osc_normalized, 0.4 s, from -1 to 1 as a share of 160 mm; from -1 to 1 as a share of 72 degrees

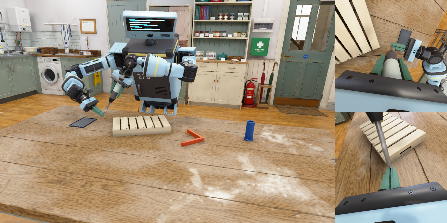R 500 -178 63, -1 79 -61, 100 1 0, 2. L 501 -86 201, 0 -51 -86, 1 -86 51, 35. Base. Camera 1623 489 491, -93 -22 -31, -24 97 2

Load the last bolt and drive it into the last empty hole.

[0.000, 0.000, 0.003, 0.000, 0.000, 0.000, 1.00, 0.000, -0.020, -0.037, 0.000, 0.000, 0.000, 0.54, 0.000, 0.000, 0.000]
